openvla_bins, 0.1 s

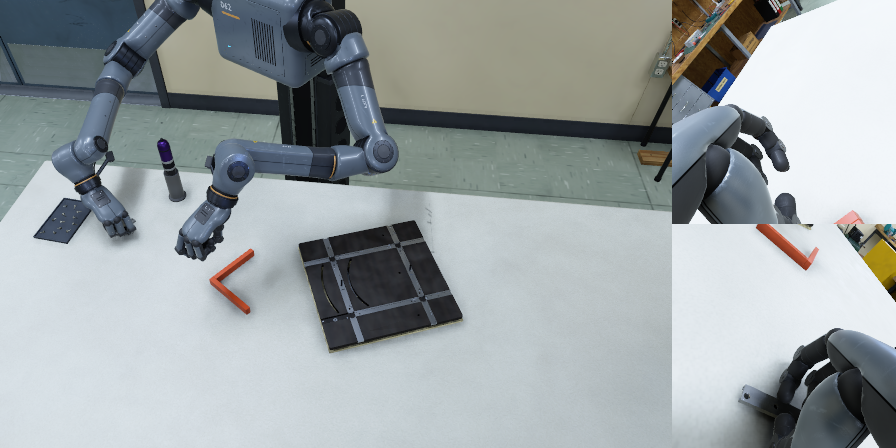R -558 19 1481, 0 69 72, 71 51 -49, 2, tips 17 32 107, 25 57 108, 6 44 69, -13 41 62. L -288 60 1243, 1 69 73, 71 -51 48, 9, tips 18 -28 107, 26 -65 109, 6 -44 75, -13 -40 67. Base. Camera 1087, 0 -69 -73

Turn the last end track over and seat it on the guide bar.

128 128 128 128 128 128 0 128 128 128 128 128 128 128 128 128 128 128 128 128 128 128 128 128 128 29 128 130 128 128 127 127 128 128 128 128 128 128 128 128 128
